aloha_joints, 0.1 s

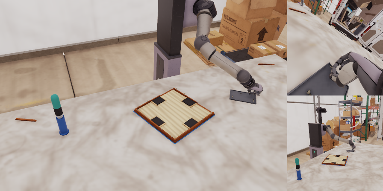R joints 119 135 57 67 -60 -51 -54, 157 -623 18, 18 19 -97, 91 -41 9, 0, tips 15 34 90, 16 45 91, 6 37 55, -8 35 49. Torso joints 761. Base. Camera -855 -1491 914, 28 74 -61, 94 -35 0
[2.070, 2.359, 1.001, 1.167, -1.053, -0.894, -0.948, 0.00, 0.015, 0.034, 0.090, 0.016, 0.045, 0.091, 0.006, 0.037, 0.055, -0.008, 0.035, 0.049, 0.761, 0.000, 0.000, 0.000]

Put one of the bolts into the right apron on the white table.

[1.966, 2.346, 1.006, 1.367, -1.098, -0.770, -0.768, 0.00, 0.015, 0.035, 0.090, 0.016, 0.044, 0.090, 0.006, 0.037, 0.056, -0.008, 0.035, 0.049, 0.761, 0.000, 0.000, 0.000]
